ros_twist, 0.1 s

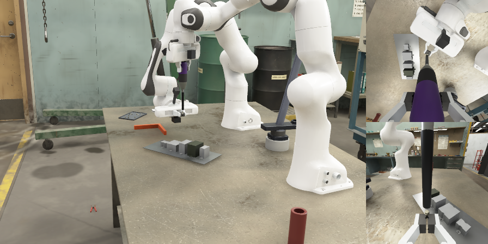R 389 -166 886, -17 98 0, 98 17 0, 3. L 387 -157 1091, 0 1 -100, -75 -66 0, 37. Camera 793 1525 1346, -23 -93 -27, -97 23 1

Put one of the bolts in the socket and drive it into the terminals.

right_twist: {linear: {x: 0.000, y: 0.000, z: 0.000}, angular: {x: 0.00, y: 0.00, z: 0.00}}
right_gripper: {position: 0.006}
left_twist: {linear: {x: 0.003, y: -0.006, z: -0.026}, angular: {x: 0.00, y: 0.00, z: 0.00}}
left_gripper: {position: 0.000}
